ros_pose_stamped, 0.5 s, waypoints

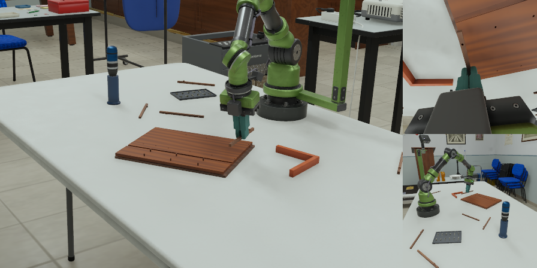R 368 237 72, -22 -11 -97, 46 -89 0, 6. Camera 1341 1396 598, -55 -76 -33, -81 58 2
pose: {position: {x: 0.3678, y: 0.2374, z: 0.0721}, orientation: {x: 0.965, y: 0.233, z: -0.120, w: 0.027}}
gripper: {position: 0.0056}

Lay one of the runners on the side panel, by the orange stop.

pose: {position: {x: 0.3661, y: 0.2242, z: 0.0734}, orientation: {x: 0.954, y: 0.274, z: -0.117, w: 0.030}}
gripper: {position: 0.0001}
